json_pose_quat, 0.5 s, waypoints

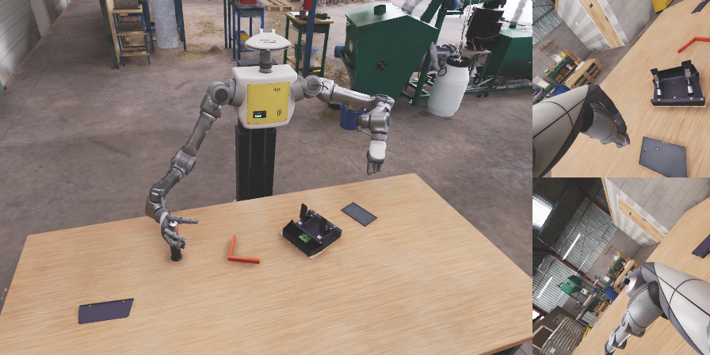R 692 -470 930, 49 87 1, 87 -49 3, 104, tips 9 -10 133, 25 112 135, 7 112 135, -11 112 132. L 608 336 1019, 0 0 -100, -91 42 0, 0, tips 19 -46 122, 20 -56 123, 7 -48 70, -11 -45 63. Base. Camera 1700 -475 1892, -78 24 -58, 27 96 4
{"right": {"position": [0.692, -0.470, 0.930], "rotation": [0.351, -0.602, -0.361, -0.620], "gripper": 0.104, "thumb": [0.009, -0.010, 0.133], "index": [0.025, 0.112, 0.135], "middle": [0.007, 0.112, 0.135], "ring": [-0.011, 0.112, 0.132]}, "left": {"position": [0.608, 0.336, 1.019], "rotation": [0.001, -0.539, 0.842, 0.000], "gripper": 0.000, "thumb": [0.019, -0.046, 0.122], "index": [0.020, -0.056, 0.123], "middle": [0.007, -0.048, 0.070], "ring": [-0.011, -0.045, 0.063]}, "base": [0.000, 0.000, 0.000]}

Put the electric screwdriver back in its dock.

{"right": {"position": [0.681, -0.487, 0.930], "rotation": [0.351, -0.601, -0.359, -0.621], "thumb": [0.009, -0.011, 0.133], "index": [0.025, 0.113, 0.135], "middle": [0.007, 0.113, 0.135], "ring": [-0.011, 0.113, 0.131]}, "left": {"gripper": 0.001, "thumb": [0.019, -0.049, 0.121], "index": [0.020, -0.053, 0.121]}}
